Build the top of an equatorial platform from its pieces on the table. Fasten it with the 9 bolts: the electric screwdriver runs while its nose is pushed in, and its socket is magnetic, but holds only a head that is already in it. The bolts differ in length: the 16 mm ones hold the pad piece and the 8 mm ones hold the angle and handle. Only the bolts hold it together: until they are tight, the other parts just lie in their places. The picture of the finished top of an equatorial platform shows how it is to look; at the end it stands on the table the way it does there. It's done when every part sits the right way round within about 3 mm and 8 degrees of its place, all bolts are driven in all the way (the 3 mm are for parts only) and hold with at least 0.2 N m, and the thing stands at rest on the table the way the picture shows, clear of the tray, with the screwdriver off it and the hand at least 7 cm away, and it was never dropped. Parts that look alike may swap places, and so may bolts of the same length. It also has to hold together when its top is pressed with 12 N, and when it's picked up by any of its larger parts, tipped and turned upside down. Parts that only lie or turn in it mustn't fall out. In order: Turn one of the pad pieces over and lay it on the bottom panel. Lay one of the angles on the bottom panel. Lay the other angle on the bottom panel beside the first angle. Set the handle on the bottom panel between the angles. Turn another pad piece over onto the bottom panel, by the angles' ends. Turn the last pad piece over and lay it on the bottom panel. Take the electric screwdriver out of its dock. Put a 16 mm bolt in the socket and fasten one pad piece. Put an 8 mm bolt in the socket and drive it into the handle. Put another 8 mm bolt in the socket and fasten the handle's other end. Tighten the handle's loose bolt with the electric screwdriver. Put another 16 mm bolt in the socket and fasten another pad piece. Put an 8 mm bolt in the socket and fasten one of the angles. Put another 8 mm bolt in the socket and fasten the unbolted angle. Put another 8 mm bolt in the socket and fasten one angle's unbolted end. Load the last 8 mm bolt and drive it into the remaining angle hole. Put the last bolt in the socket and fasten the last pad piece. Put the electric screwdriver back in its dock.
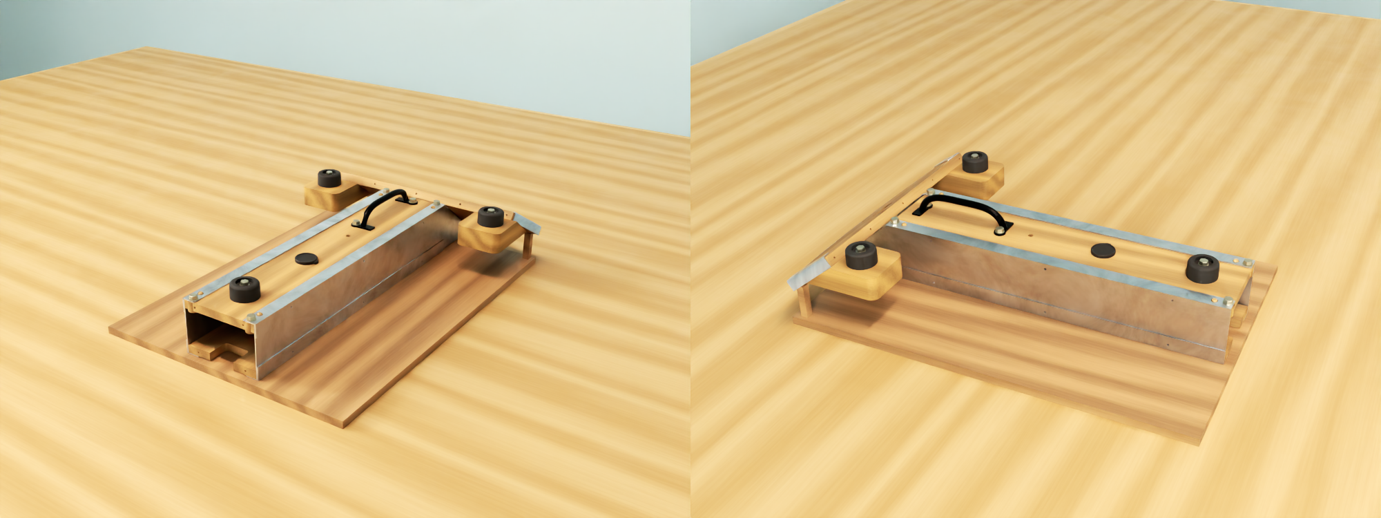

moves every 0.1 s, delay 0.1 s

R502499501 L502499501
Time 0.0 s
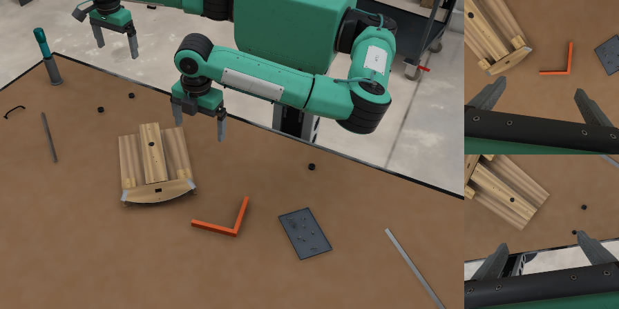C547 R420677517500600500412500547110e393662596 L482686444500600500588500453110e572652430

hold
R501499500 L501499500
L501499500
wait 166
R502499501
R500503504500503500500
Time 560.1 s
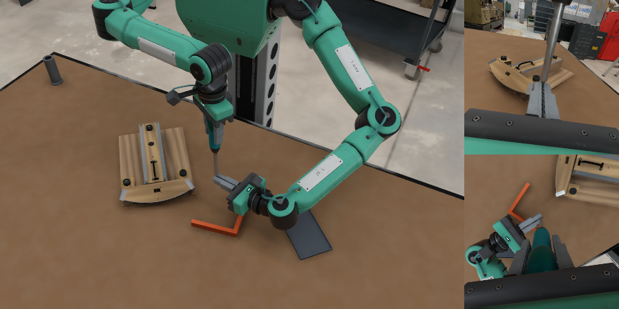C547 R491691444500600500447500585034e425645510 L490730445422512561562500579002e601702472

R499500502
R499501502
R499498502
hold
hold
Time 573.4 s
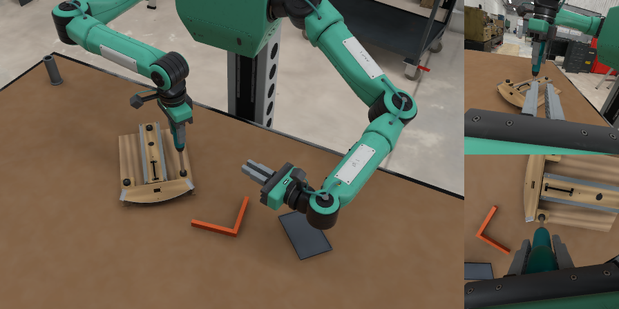C547 R465707461500600501447499585034e394655521 L510701430422501562562500578011e608692471

hold
R499502502500500499500
hold
hold
hold
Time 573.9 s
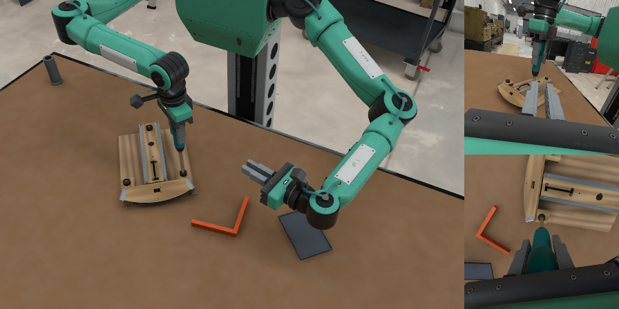C547 R465707461500600500447500585034e394655521 L510701430422501562562500578011e608692471

R500503501
hold
hold
hold
hold
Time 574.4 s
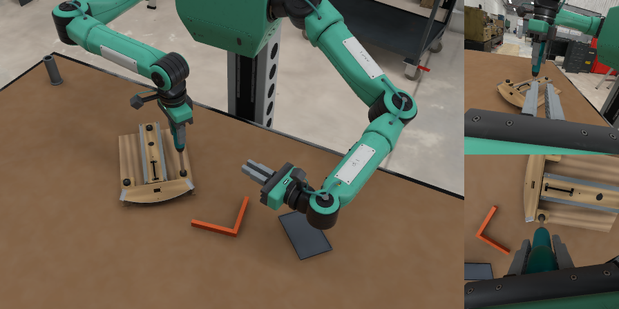C547 R465708461500600501447499585034e394655521 L510701430422501562562500578011e608692471

hold
hold
R499502502
hold
R498503502
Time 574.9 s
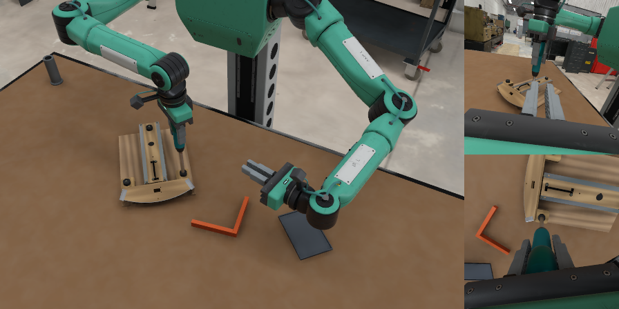C547 R465708461500600500447499585034e394655521 L510701430422501562562500578011e608692471

hold
hold
hold
hold
R499503502
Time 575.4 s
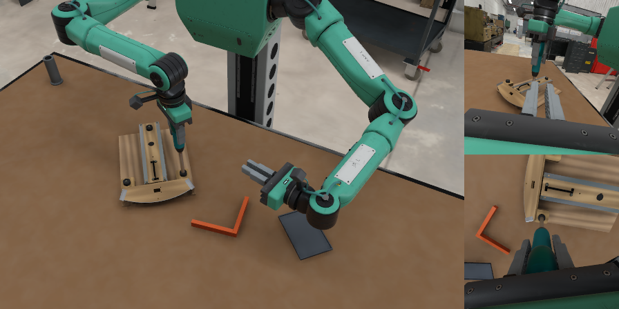C547 R465708461501600500447500585034e393655521 L510701430422501562562500578011e608692471

hold
hold
R499503502
hold
hold
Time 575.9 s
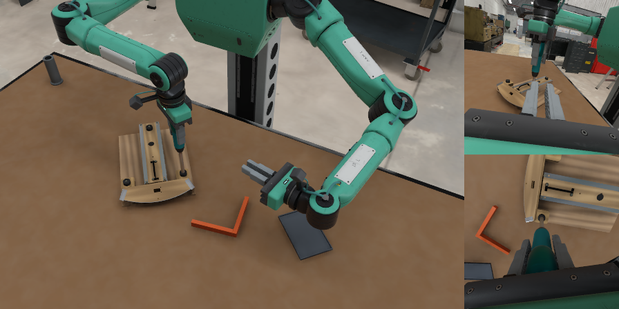C547 R465708461501600500447500585034e393656522 L510701430422501562562500578011e608692471

hold
R499503501
hold
R500503502
hold
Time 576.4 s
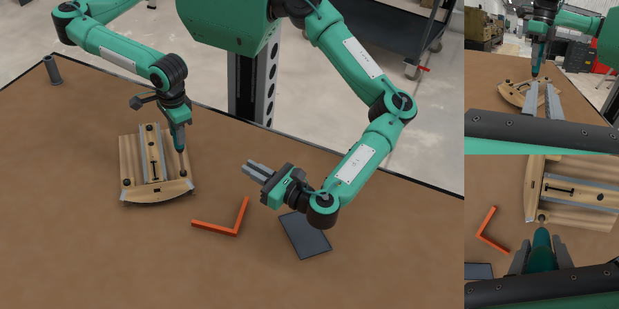C547 R465708461501600500447500585034e393656521 L510701430422501562562500578011e608692471

R499503502
hold
hold
hold
hold
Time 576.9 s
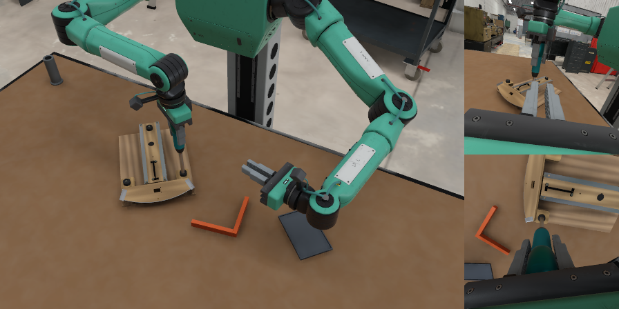C547 R465709461501600500447500585034e393656521 L510701430422501562562500578011e608692471

R499503502
hold
hold
R499503501
hold
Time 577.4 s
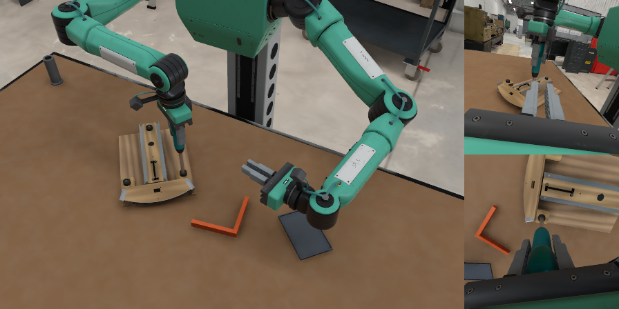C547 R465709461501600500447500585034e393656522 L510701430422501562562500578011e608692471

hold
R499503502
hold
hold
hold
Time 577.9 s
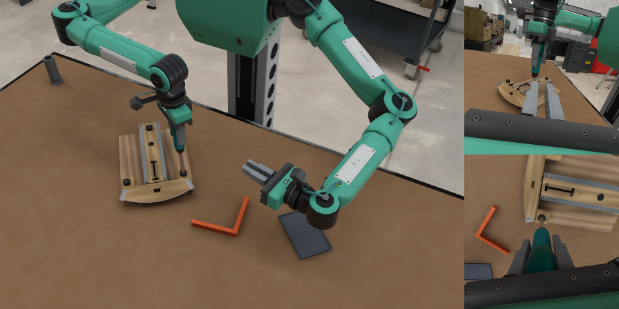C547 R465709461501600500447500585034e393656521 L510701430422501562562500578011e608692471

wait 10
R499501502
R499500502
R499499502
R497500505497500498500
R493500511492500495500
R490501516487500492500e467515523
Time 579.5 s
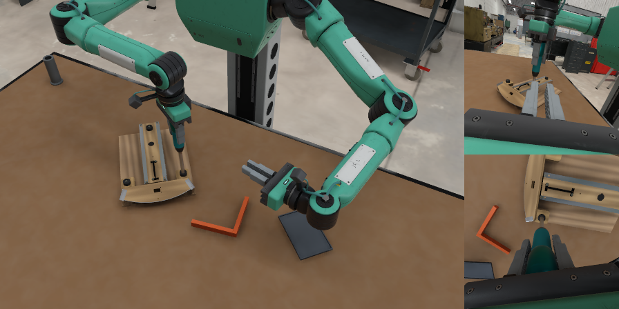C547 R464708462502600497447504585034e392656522 L510701430422500562562500578011e608692471

R488503518485500491500 Le497501499
R489504517486500491500e466517529
R491504515487500492500
R495502511492500495500
R498497506497500497500
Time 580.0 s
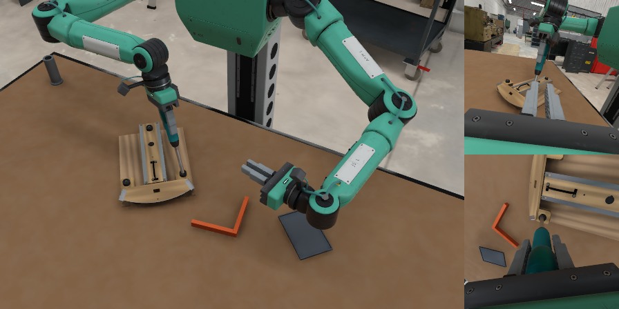C547 R459710471517594472450533580034e374663537 L510701430422501562562500578011e608691472

R499493503
R499489504
R498489504
hold
hold
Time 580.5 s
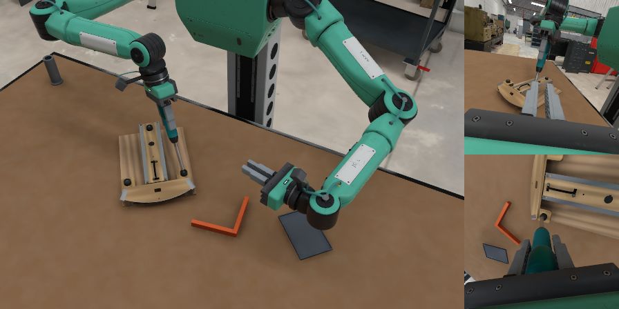C547 R458707472519594471450534580034e371663539 L510701430422501562562500578011e608691472

hold
hold
hold
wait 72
R495496501
R488494502
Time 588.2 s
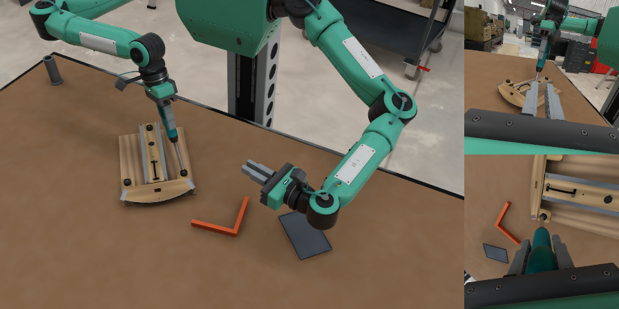C547 R458707472519594471450534580034e371663539 L510701430422501562562500578011e608691472

R477490503501501501500
R468487504502501501500
R460484506502501501500
R453483509502501501500
R450482512502501501500
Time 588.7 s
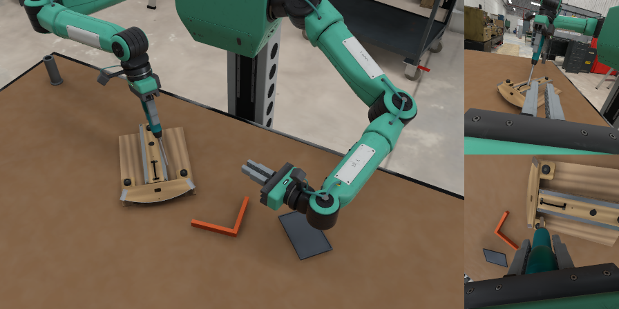C547 R445702473517595474451531581034e365660547 L510701430422501562562500578011e608691472

R450481513502501501500
R451482516502501501500
R453483519502502501500
R454484521503502501500
R454484522503501501500e487492532
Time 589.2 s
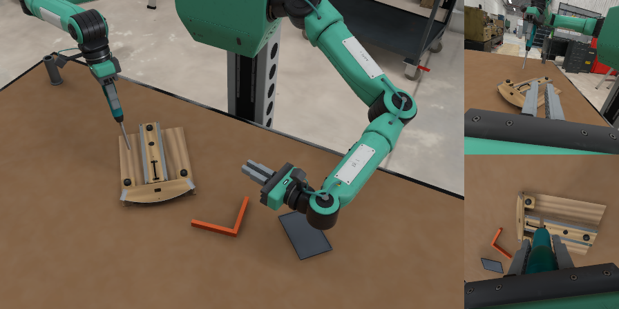C547 R419694480515596477452528583034e354657565 L510701430422501562562500578011e608691472

R454484523502501501500
R455484524502501502500
R457485526503501502500
R458486527503502501500
R458486529502502501500
